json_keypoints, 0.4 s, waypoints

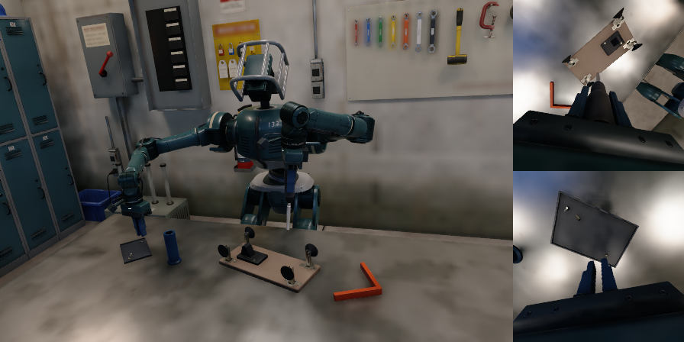R 498 -365 51, 2 4 -100, -16 -99 -5, 11. L 529 237 284, -5 -15 -99, -92 -37 10, 35. Base. Camera 1493 541 677, -87 -36 -32, -35 93 -10
{"right": {"points": [495.4, -370.2, 171.0, 501.0, -349.3, 51.9, 495.9, -380.3, 50.4]}, "left": {"points": [535.0, 255.3, 402.1, 503.5, 227.1, 286.5, 554.4, 247.6, 280.8]}, "base": [0.0, 0.0, 0.000]}

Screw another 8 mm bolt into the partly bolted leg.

{"right": {"points": [502.9, -382.1, 153.1, 506.8, -367.1, 33.1, 499.0, -397.6, 33.1]}, "left": {"points": [538.3, 298.5, 383.6, 530.6, 289.8, 263.7, 548.0, 299.7, 263.5]}, "base": [0.0, 0.5, 0.000]}
